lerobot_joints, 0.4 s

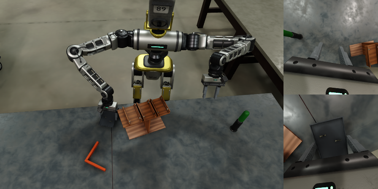R joints 91 62 -121 114 -115 58 69, 408 -290 801, 20 -4 -98, -14 -99 1, 96. L joints 134 74 -115 127 -91 81 52, 408 290 1063, 42 0 -91, 0 -100 0, 50. Torso joints 396. Base. Camera 1067 -77 1880, -62 0 -78, -4 100 3
{"right_j1.pos": 90.7, "right_j2.pos": 62.3, "right_j3.pos": -120.6, "right_j4.pos": 114.1, "right_j5.pos": -115.5, "right_j6.pos": 58.3, "right_j7.pos": 68.9, "right_grip.pos": 87, "left_j1.pos": 133.5, "left_j2.pos": 74.0, "left_j3.pos": -115.3, "left_j4.pos": 127.2, "left_j5.pos": -90.5, "left_j6.pos": 81.1, "left_j7.pos": 52.0, "left_grip.pos": 45, "t1.pos": 396.3, "forward.pos": 0.0, "left.pos": 0.0, "turn_left.pos": 0.0}

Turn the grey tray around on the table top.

{"right_j1.pos": 93.4, "right_j2.pos": 65.2, "right_j3.pos": -122.5, "right_j4.pos": 112.7, "right_j5.pos": -110.0, "right_j6.pos": 57.8, "right_j7.pos": 43.8, "right_grip.pos": 78, "left_j1.pos": 133.0, "left_j2.pos": 74.4, "left_j3.pos": -115.7, "left_j4.pos": 127.6, "left_j5.pos": -91.3, "left_j6.pos": 80.5, "left_j7.pos": 52.3, "left_grip.pos": 45, "t1.pos": 401.3, "forward.pos": -0.1, "left.pos": -0.1, "turn_left.pos": 0.0}
